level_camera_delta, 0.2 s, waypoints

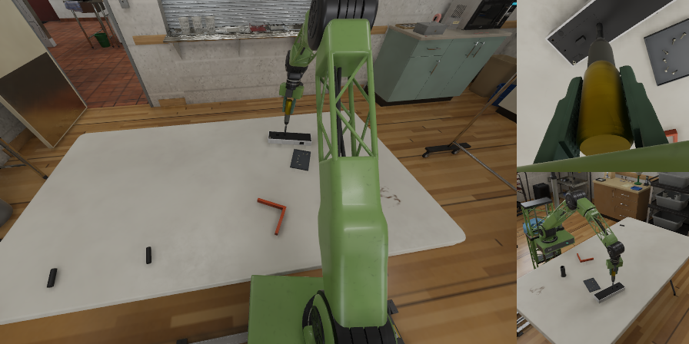R 156 559 934, -7 99 -13, 90 1 -43, 34. Base. Head 2 48. Camera 747, 0 74 67, 100 0 0

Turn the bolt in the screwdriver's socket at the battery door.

R500500498500504500466 B500500500
